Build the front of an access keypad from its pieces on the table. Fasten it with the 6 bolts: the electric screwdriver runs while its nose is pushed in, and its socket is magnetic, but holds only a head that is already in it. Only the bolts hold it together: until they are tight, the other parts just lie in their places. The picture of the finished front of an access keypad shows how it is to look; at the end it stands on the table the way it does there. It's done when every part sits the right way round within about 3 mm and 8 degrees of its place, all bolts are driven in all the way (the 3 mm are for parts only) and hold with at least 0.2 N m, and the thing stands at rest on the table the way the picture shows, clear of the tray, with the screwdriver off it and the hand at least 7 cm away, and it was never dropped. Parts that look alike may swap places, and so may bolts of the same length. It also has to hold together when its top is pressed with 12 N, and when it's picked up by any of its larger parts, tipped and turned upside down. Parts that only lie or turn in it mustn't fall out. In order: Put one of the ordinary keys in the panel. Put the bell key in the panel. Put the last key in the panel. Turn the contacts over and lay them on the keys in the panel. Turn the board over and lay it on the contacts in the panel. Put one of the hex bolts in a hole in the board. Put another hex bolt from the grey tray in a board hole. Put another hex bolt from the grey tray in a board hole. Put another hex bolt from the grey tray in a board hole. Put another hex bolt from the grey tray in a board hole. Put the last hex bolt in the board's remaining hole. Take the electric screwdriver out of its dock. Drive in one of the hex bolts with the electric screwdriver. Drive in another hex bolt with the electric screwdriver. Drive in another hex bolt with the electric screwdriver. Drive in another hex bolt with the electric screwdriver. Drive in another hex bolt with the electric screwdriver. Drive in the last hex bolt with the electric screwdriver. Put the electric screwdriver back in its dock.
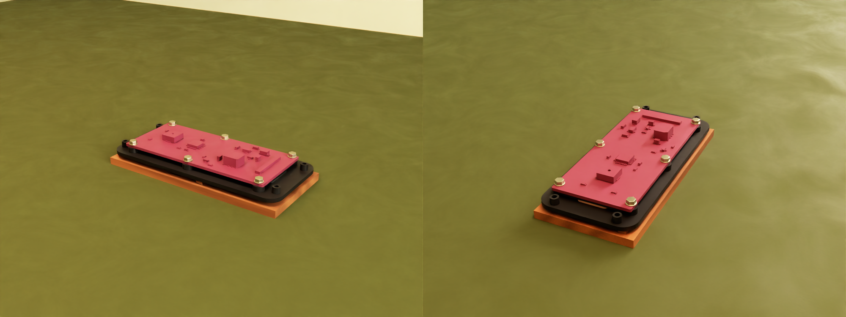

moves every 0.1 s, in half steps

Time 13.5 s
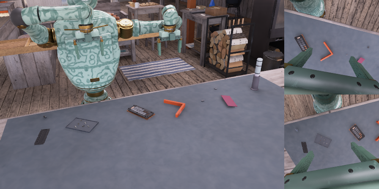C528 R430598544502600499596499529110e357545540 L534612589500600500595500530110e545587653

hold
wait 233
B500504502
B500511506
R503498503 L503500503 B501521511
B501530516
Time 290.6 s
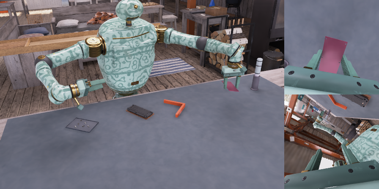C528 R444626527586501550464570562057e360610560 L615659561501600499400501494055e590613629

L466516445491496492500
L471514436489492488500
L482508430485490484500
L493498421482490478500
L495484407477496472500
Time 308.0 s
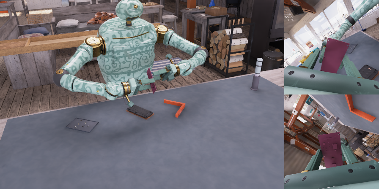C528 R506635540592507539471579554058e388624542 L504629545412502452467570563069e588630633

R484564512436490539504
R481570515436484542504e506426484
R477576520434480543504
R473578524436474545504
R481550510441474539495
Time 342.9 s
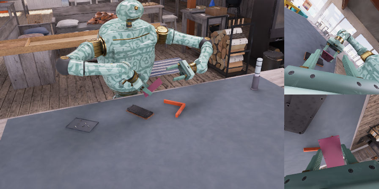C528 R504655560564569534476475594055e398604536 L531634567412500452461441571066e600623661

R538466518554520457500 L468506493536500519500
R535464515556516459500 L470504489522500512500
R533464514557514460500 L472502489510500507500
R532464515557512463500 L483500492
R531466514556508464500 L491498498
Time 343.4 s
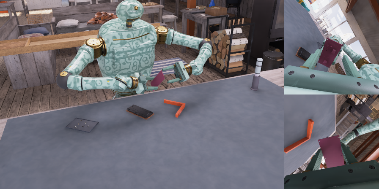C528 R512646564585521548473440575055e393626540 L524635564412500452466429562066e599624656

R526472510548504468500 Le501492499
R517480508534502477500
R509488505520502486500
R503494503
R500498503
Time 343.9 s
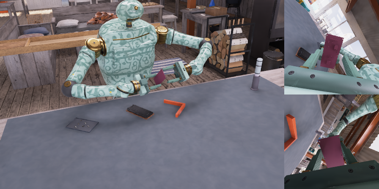C528 R515642564587498548465429561055e395641546 L524635564412500452466429562066e600623656

hold
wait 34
L497498500500500500503
L488498495
L481498488499502499496
L474498484499504499500
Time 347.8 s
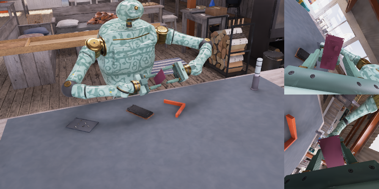C528 R515642565587498549465429561055e395641546 L522635563412500452466429562067e599623654

L472498483
L477498487
L485498492
hold
hold
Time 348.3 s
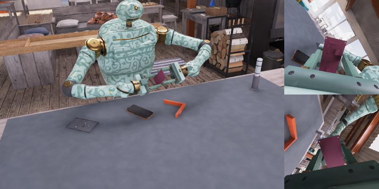C528 R515642565587498549465429561055e395641546 L518635559412500453467429563063e598624649

L499500501500500500495
hold
L499498501499500499495
hold
L500500500500500500495
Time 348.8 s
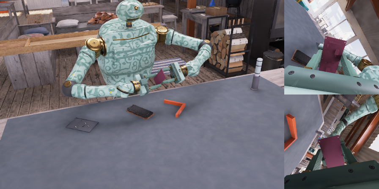C528 R515642565587498549464429561055e395641546 L517635560412500453467430563056e598624649

L500500500
L500500500500500500495
hold
L500498500499500499504
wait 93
L500500500500500500514
L500500500500500500507
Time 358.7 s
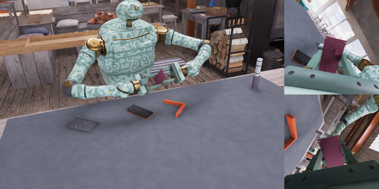C528 R515642564588498548465429561055e395641546 L517635559411500454467430563057e597624648

hold
hold
hold
L496498502
hold
hold
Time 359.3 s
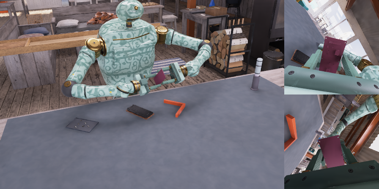C528 R515642565587498549465429561055e395641546 L517635559411500454467430563062e597624648

L499500501500500500495
hold
L499498501500500500495
hold
L500498500500500500495
hold
L500500500500500500495
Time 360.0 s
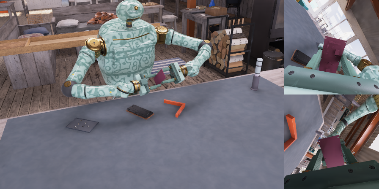C528 R515642565587498548465429561055e395641546 L517635559411500454467429563055e597624648

hold
hold
hold
L500498500500498500504
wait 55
R499500501500500500514
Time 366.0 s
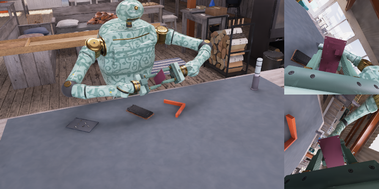C528 R515642565587498549465429561055e395641546 L517635559411500454467429563055e597624648

R499500501500500500510
hold
R500498500
R494498497 L500500503
R483498492 L503500505
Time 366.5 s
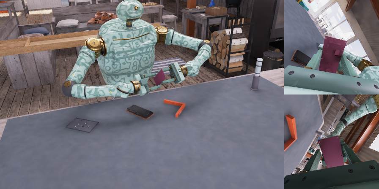C528 R515642564587498549465429561065e394641546 L517635559412500453467429563055e597624648

R464498481 L509498508
R442500469 L513498509
R439504467486500501500 L528498514
R453510474465498501500 L545500524
R475518483448494501500 L560500529
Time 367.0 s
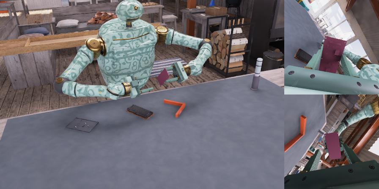C528 R502643557587504549465436569065e384636548 L523635563412500453467429563055e599623654

R488522489438492501500 L563500532
R492524491432488501500 L553500528
R492522491431486502500 L535498521e506486524
R492522491432482504503 L521498513
R491522492434478505500
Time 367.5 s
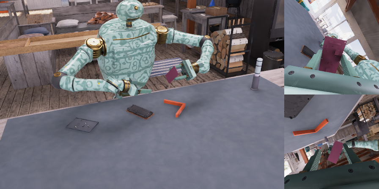C528 R500649555582534547455486588068e384628545 L535635569412500453467429563055e601620663

R491522492437474505496
R492520491437470505500
R492520491438466506500
R490520491440464508500
R490520491444462509500
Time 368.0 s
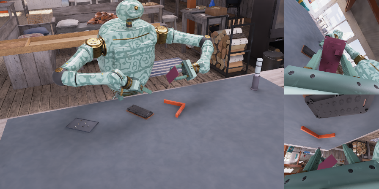C528 R498655553567563540432530567064e389621541 L536635569412500453467429563055e601620663

R488520489444458512500
R490520491445454513503
R490520491450452514500
R490518491454452515500
R489518488457450515495
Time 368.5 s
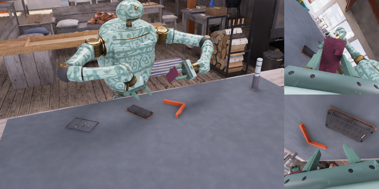C528 R495661551545585528411542514067e397613536 L536635569412500453467429563055e601620663

R487518488458446516500
R487518488461444519500
R487516488464444522500
R488516489469444523500e552458490
R488518489474448523500
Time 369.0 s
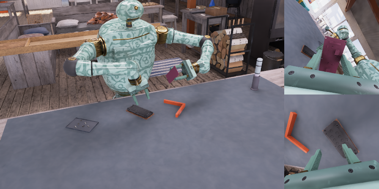C528 R491667547518598512413522455062e409604533 L536635569412500453467429563055e601620663

R490520491478452521503
R493522493484458518500
R493526496488468516496
R493522496492478512500
R497510497495486506500
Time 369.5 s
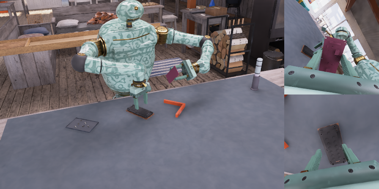C528 R489673545500600502432501427061e419600533 L536635569412500453467429563055e601620663

R499502499497492503500
hold
R499498501
hold
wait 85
R500504500500500500503
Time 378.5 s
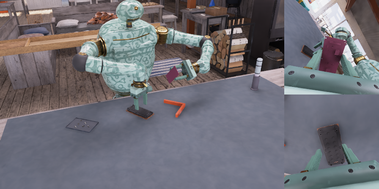C528 R489673545499600500435500424061e420600533 L536635569412500453467429563055e601620663

R500510500
R499520501500500500494
R499526501
R499528501
R500522500
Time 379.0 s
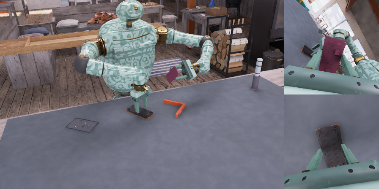C528 R489679545499600500435499424056e421603533 L536635569412500453467429563055e601620663

R499514501
R497504500
R497500497500500500503
hold
R497498497500500500495
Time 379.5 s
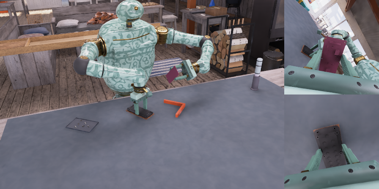C528 R488681544499600501435500424059e421604533 L536635569412500453467429563055e601620663

R496498499
hold
hold
hold
R500500503
R503490505500500500506
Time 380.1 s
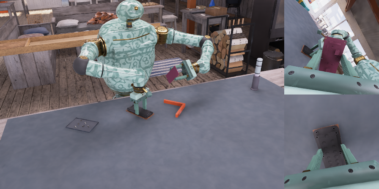C528 R488681544499600501435500424054e420604533 L536635569412500453467429563055e601620663

R505476507500500500503
R504466504
R502466504500500500503
R500474500
R500486500
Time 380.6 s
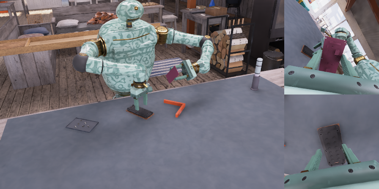C528 R489674545499600500435500424060e420600533 L536635569412500453467429563055e601620663

hold
hold
hold
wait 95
Le495520503
Le491538508
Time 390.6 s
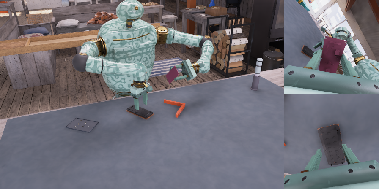C528 R489673545499600501435500424060e420600533 L536635569412500453467430563055e601622663

Le489546509
Le489546506
Le486546506
Le483546504
Le482546502
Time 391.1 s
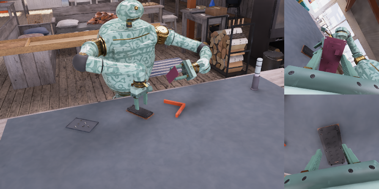C528 R489673545499600501435500424060e420600533 L536635569412500453467429563055e598634665

Le480550501
Le482544500
hold
hold
hold
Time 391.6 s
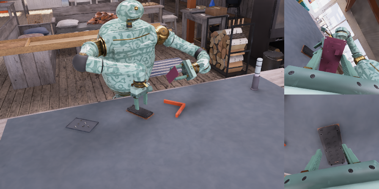C528 R489673545499600501435500424060e420600533 L536635569412500453467429563055e594642666

hold
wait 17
R497500500500502500505 L499500499501500499500
R486500498500506500500 L496506496508500494500
R470498495500512500500 L487514491519500488500
R446496489497524500500 L475524480537498477500
